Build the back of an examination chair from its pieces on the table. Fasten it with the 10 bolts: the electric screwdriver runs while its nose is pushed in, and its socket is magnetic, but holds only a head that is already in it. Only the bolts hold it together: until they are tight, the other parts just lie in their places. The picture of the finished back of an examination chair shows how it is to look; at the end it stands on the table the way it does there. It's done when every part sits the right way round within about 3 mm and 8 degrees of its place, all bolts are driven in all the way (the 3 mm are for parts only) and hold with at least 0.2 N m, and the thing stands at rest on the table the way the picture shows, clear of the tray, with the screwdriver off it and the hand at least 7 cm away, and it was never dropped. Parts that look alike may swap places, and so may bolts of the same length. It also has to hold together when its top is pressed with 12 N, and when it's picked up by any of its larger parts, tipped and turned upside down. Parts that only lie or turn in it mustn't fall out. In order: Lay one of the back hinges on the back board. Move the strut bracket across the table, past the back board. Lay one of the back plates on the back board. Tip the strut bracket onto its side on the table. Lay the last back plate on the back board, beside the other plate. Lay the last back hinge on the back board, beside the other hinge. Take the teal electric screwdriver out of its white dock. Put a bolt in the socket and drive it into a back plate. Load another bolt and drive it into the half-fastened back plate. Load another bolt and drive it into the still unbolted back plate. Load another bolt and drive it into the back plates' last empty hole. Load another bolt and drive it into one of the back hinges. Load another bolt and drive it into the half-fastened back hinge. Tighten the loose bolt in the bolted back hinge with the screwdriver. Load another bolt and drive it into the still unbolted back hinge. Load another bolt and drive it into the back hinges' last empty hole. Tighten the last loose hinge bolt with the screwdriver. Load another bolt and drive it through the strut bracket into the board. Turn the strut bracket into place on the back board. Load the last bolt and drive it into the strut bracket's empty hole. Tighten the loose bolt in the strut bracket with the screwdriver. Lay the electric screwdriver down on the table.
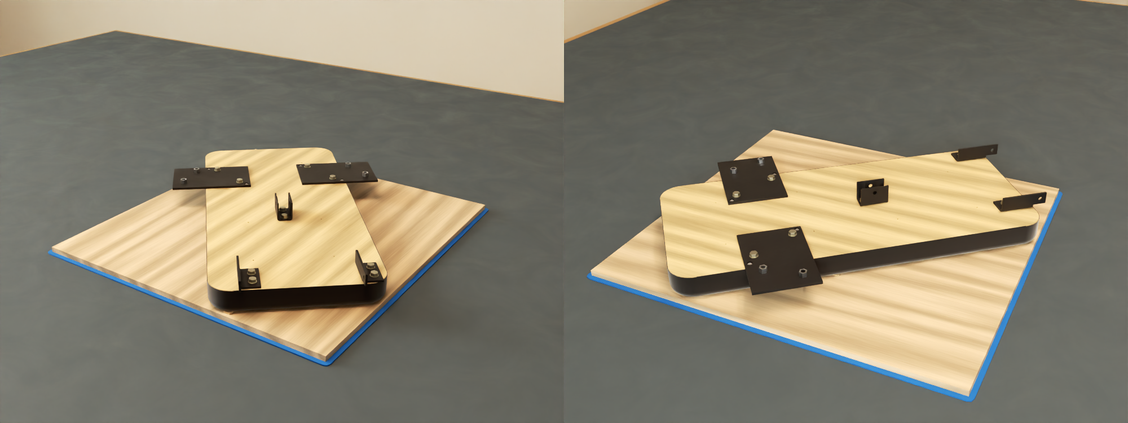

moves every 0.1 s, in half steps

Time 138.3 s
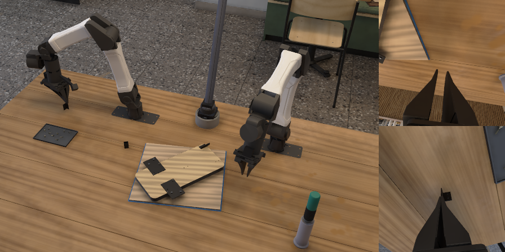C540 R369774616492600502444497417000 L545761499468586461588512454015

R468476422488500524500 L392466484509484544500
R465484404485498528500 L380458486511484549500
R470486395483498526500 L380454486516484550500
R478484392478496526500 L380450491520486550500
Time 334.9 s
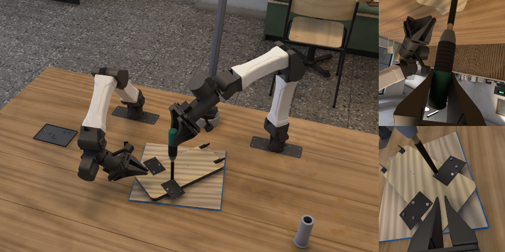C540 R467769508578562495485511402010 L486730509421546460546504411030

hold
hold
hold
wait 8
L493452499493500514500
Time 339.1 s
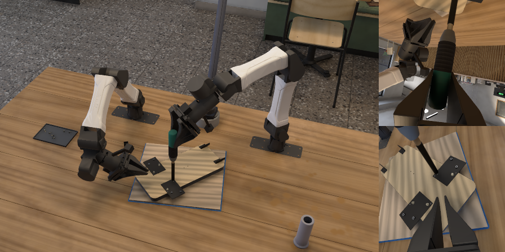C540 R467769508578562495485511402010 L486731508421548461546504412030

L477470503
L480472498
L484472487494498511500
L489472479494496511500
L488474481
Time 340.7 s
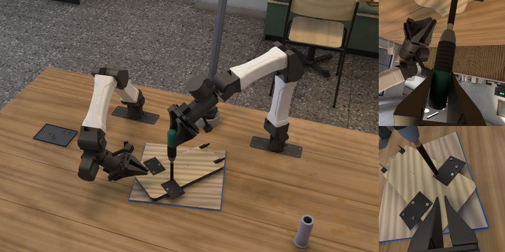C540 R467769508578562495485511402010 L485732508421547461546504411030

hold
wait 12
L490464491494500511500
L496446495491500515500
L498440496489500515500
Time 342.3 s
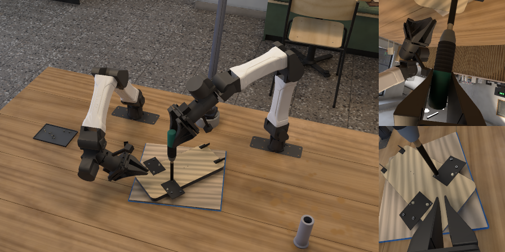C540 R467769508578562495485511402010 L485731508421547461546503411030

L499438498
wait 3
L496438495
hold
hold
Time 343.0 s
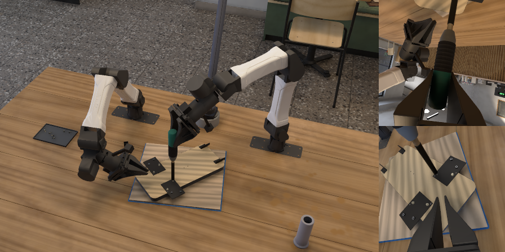C540 R467769508578562495485511402010 L486731509421548461546503411030

hold
L496440495
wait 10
L489452494491500515500
L483464490493500514500
L481468486
L480468489494500511500
L483468485
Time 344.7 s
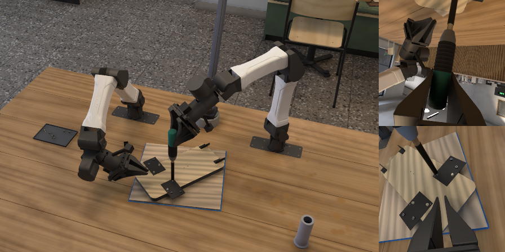C540 R467769508578562495485511402010 L486731508421548461546504411030

L486466482494498511500
L484462492493500514500
L479460502493502514500
L477460503
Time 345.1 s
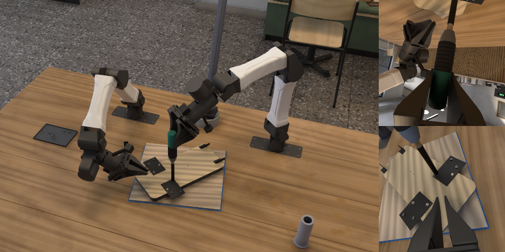C540 R467769508578562495485511402010 L485732509422549461546504411030

L480460499493502514500
L483460490493500514500
L488462481493498514500
L488462481493498514500
hold
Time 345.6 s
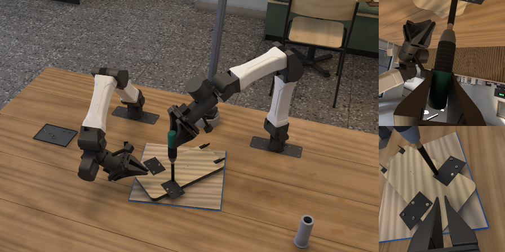C540 R467769508578562495485511402010 L486732508422549461547503412030

L481462490493500514500
L477464501493502514500
L477464501493504514500
hold
L485464489493500514500
L489464479493496514500
L487466479
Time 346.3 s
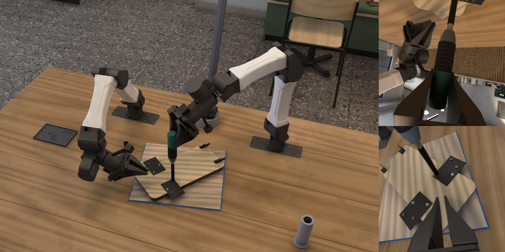C540 R467769508578562495485511402010 L485733508422549461547504412030

hold
L485464489492500512500
L481464495492502512500
L480466498
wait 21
R499502498502502499503 L492484497496500506500
R491498499497502503500 L515528509503500490500
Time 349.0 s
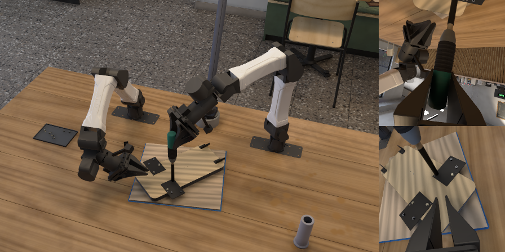C540 R467769508578562495485511402013 L485733508422549461546504411030

R480496504493502509496 L540580523511500469500
R457496507490504517500 L566632536521500450500
R430492509486508523500 L585664543526500437500
R408490512483512528500 L587662544528500437500
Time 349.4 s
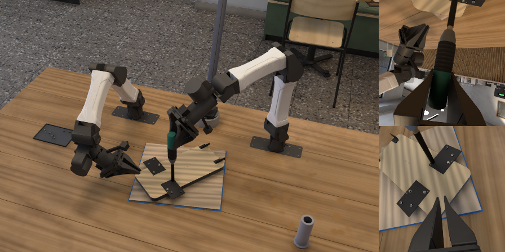C540 R457769509571570489480505402009 L485735509423551462546503411030

R396494516485514532500 L586658543
R394498520486516536500 L588658542
R393500524491516536500 L588658540528500437500
R391502529494516537500 L588660540
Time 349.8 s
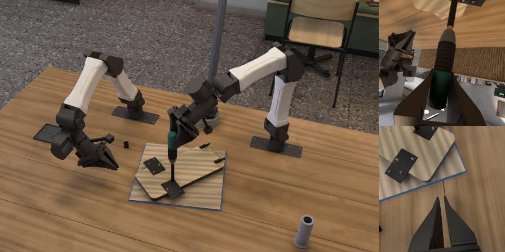C540 R436770513552582478470494405009 L486735509422550461546503411030

R391504534495516536500
R390506543497518536500
R390506549500518537500
R393508555504518535500
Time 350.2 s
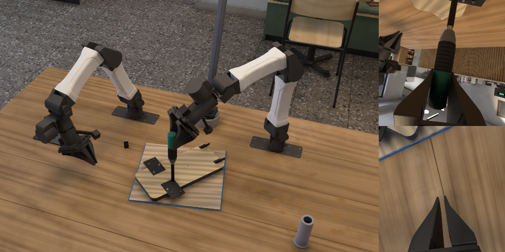C540 R415772521529592473461486409009 L486735510422550461546503411030

R395508556505518535500
R399510559507518534500 L586660543
R401510564511518532500 L588662540
R400508573513518531500 L588660540
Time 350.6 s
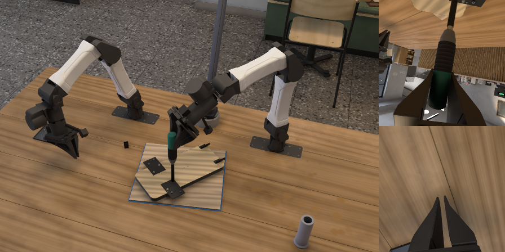C540 R395775533507597478453484413009 L486736510422550461546503411030

R402506579515518531500
R409504585518520527500 L588660540
R414506591519520527500
R419508598521520524500 L588660542
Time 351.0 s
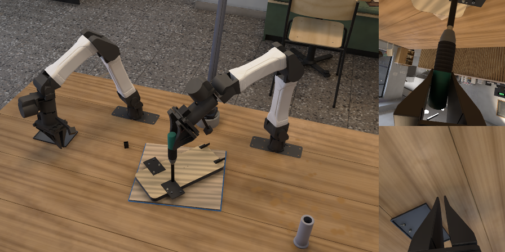C540 R378777550488599491444486418009 L486736510422550461546503411030

R425512602524520521500
R432518603526520517500
R444522601527518513500
R455522590523516510500 L588662540
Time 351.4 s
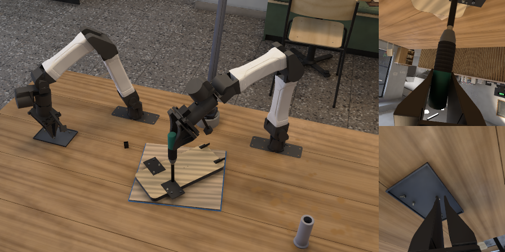C540 R365780569477597510435492425009 L486736510422550461546503411030

R467520574519512505500
R481518549513508501500 L586660543
R492518529508504499500
R498514516506502500500
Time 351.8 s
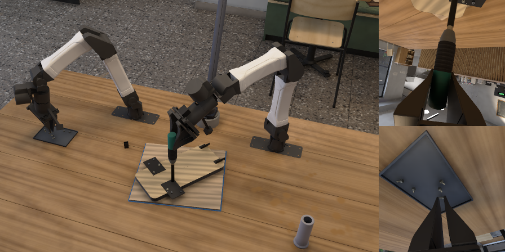C540 R361781576476596517431495427009 L486736510422550461546503411030

hold
R499512509504500498500
hold
hold
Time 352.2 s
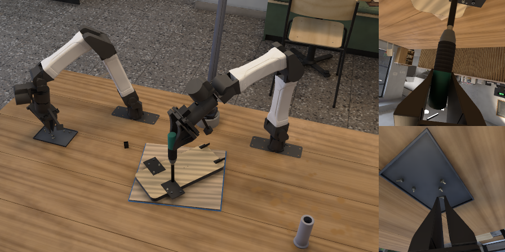C540 R361781577475595517431495427009 L486736510423550461546503411030

hold
hold
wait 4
L577642536526500442500
L555598523516500459500
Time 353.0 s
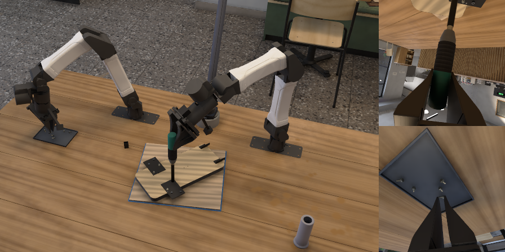C540 R361781577475595517431496427009 L486736510422550461547503412030

L531548513508500477500
L510502503500500496500
L495472498494500507500
L493468499492502507500
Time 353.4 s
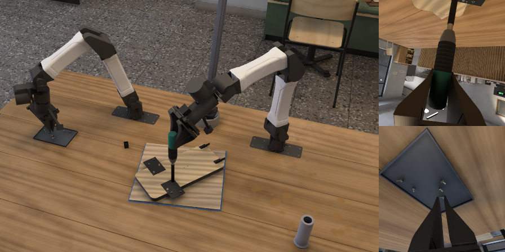C540 R361781577475595517431496427009 L485734509422548460547503412030

hold
L493470499
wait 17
L493464499
R500514506 L490448496492502512500
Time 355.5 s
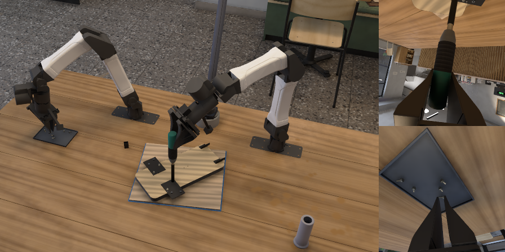C540 R361781577475595517431496427009 L485734509422548460547503412030

R502520504 L487432495490500517500
R502528504501500497500 L483418496
R500534504499500498500 L480400499
R500532500 L474374515487502527500
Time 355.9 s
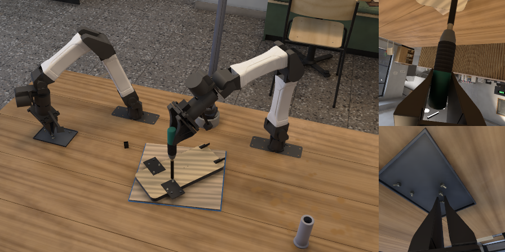C540 R361785577475595517431495427009 L484727510421546460547502412030

R502524499 L467370535485502536500
L465392564486502540500
R503514501 L465402583490502543500
L470398596492504549500
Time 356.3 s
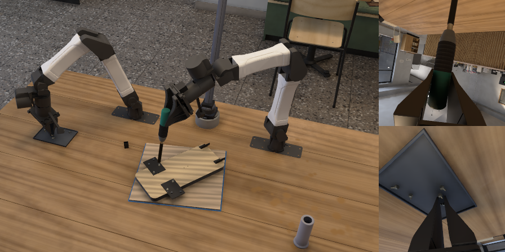C540 R361786577475595517431495427009 L478718523415533460544505410030

L476388596493504552500
L485386586497502551500
L492394570499502546500
L497410546501502539500
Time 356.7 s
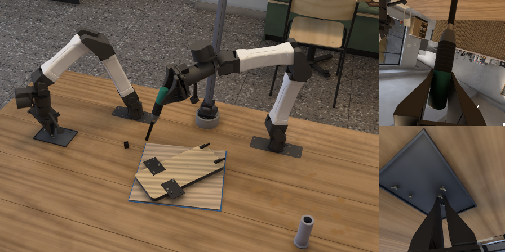C540 R361786577475595517431495427009 L475708539409518463540512409030

L501424523
L502432510
hold
hold
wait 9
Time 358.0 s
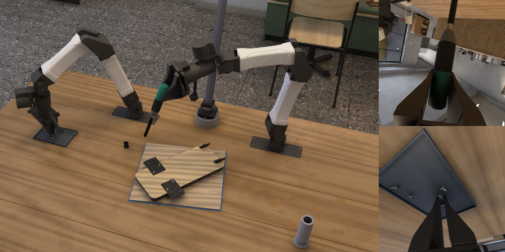C540 R361786577475595517431495427009 L475708541409517463539513409030

R503514501498500496491
hold
hold
hold
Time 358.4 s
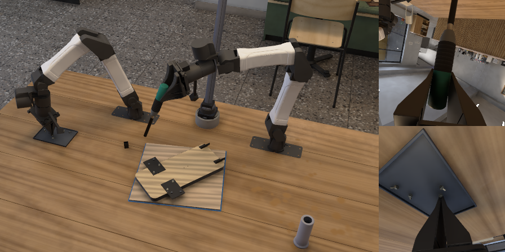C540 R361786577475595517431495428001 L475708541409517463539513409030

hold
hold
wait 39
R504502498499500498500 L502436499
R503476492496498502500 L500438500
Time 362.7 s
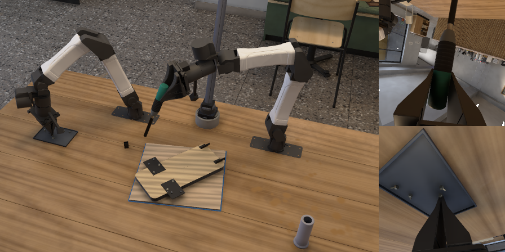C540 R361785576475595517432495427001 L475708541409517463539513409030

R508456482494498500500 L496446502
R517450467487496501500 L488460498500498522500
R529458445481494501500 L484472498499498518500
R546470423474492500500 L482476499
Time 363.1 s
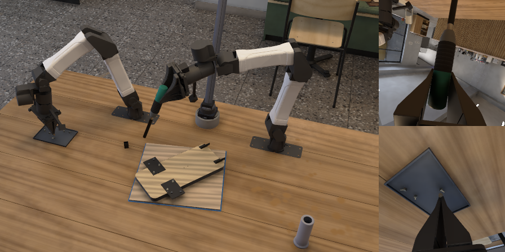C540 R366779570476597509434490426001 L474710541409517463539513409030

R565482411470490495500 L482478499
R580488411468488491500 L484478498
R586488415468486489500 L484474498
R588482419467486488500 L487468499
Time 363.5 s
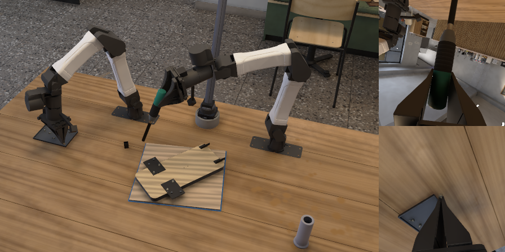C540 R381778553484598487439480423001 L473713541409517463539513409030

R592478424469486487500
R595478431470486484500 L488456498
R600480438471486482500
R601480446473486481500
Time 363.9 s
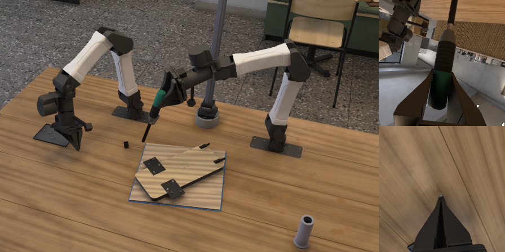C540 R400775540498595469443473422001 L473714541409517463539513409030

R606480453474486478500
R610478462476486478500
R611476470477484475500
R612474478479482474500
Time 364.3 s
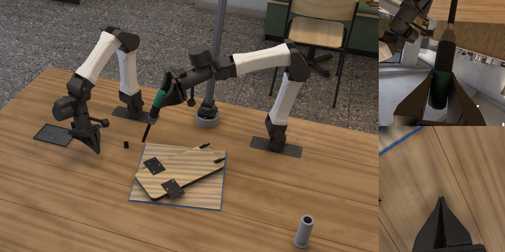C540 R421771533517588456447471421001 L473714541409517463539513409030

R611474485481482473500
R611472496482482473500
R608472506483482470500
R604472512485482469500
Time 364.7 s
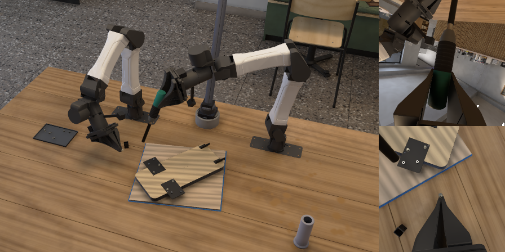C540 R443766533539578451451473417001 L473714541409517463539513409030

R597474516488482470500
R582476521490484476500
R562480520494486481500
R538488515495492487500
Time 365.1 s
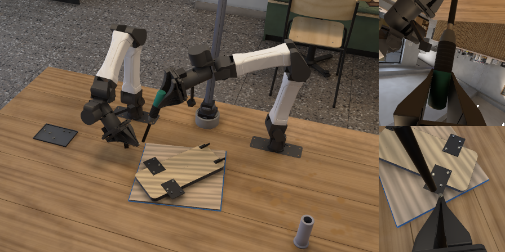C540 R457763536555569453456476414001 L473714541409517463539513409030

R523492508497496493500
hold
R508496503497498497500
R505496502
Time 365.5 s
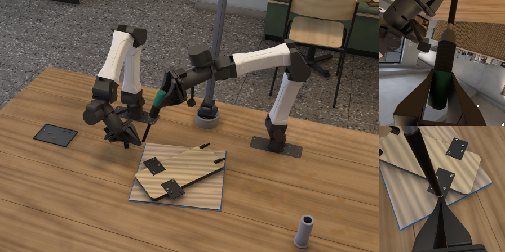C540 R458763537557568453456477413001 L473714541409517463539512409030

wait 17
R508496503499498498500 L488454498499500518500
R510498503500496500500 L487456499
L486458502
R507494501 L488462498500498515500
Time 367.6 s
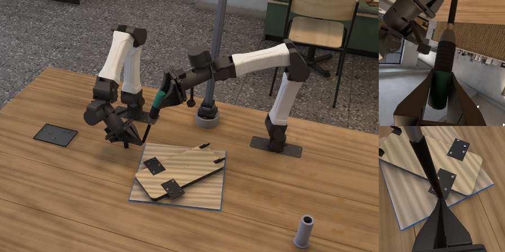C540 R459763537557568454457477413001 L472715541409518463539512409030

R508486499496496495500 L491480499499500509500
R512478497493494492500 L493498499501500502500
R512476497 L494500500500500500500
hold
L493500499
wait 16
R510478498493496494500 L493498499499500503500
R504484498494498496500 L491490499500500504500
R499488498495498498500 L490482502499500509500
R497492499496498500500 L488474498500500511500
hold
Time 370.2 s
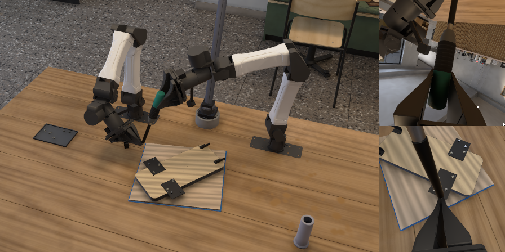C540 R459763537557568454457476413001 L472715541409518463539512409030

R503486497494498496500 L490484502499500507500
R507480495493496494500 L492494501499500503500
R509474494491496493500 L493506499500500500500
R512464493487494488500 L496530502501500491500
R518446491480492482500 L503570503501502476500
R524434490478486479500 L511590500502504467500
R524434490479484476500 L514586503500508468500
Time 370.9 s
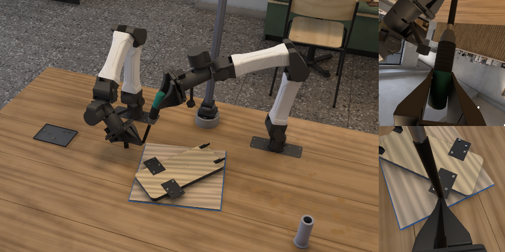C540 R459763537558568455459476412001 L472717541409519464538512408030

R525436488486476477500 L516582502496516469500
R525440488492466480500 L517582500492526471500
R525444488497460482500 L520584501490534470500
R529446491499458481500 L518586501490538470500
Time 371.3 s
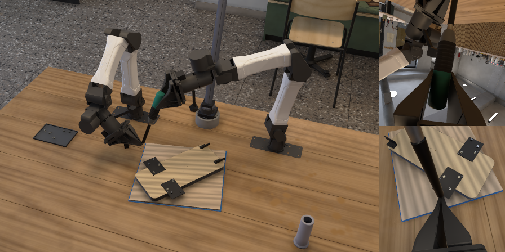C540 R459763537563572471476483404001 L472716541404518479522504402030

R529448492502460480500 L518588501491540467500
R531450496506462478500 L514592498493538466500
R532450498508468477500 L514592498495532465500
R529450497505478476500 L512590497499522466500
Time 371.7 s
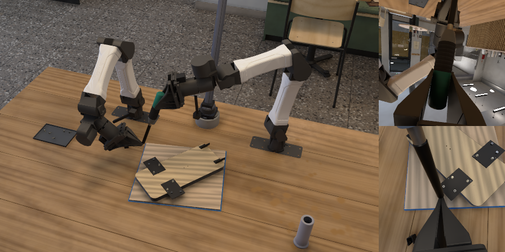C540 R460764537566574493500491400000 L473716541402518501498493400030

R523458499503488481500 L508566499501514476500
R513478499503496490500 L502514499498506494500
R508488499502498495500 L498488501497502503500
R508490499 L497486499498502505500
L497486499
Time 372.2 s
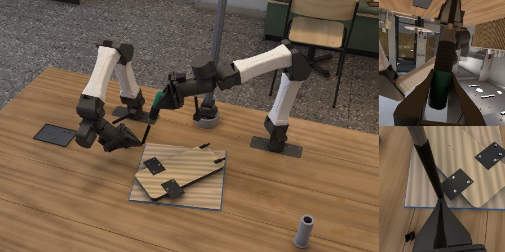C540 R460764537566575496504491400001 L473715541402517504494491401030

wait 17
R506494500502500495514 L496476502497502508500
R502500499502498499509 L494458502495502515500
R497506499503498501500 L498440501494502517500
R491510499503500501500 L503420501494502522500
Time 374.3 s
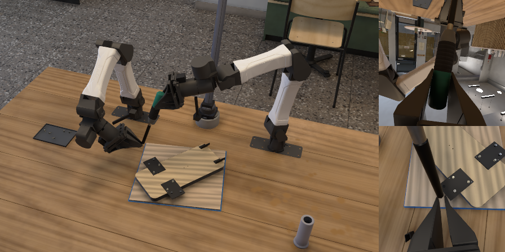C540 R459764537565575496504491400010 L473715541402517504494491401030

R487512499 L507408506492504523500
R482514499501500502500 L509400507
R481512497 L509400505492502527500
R488508496 L506406504
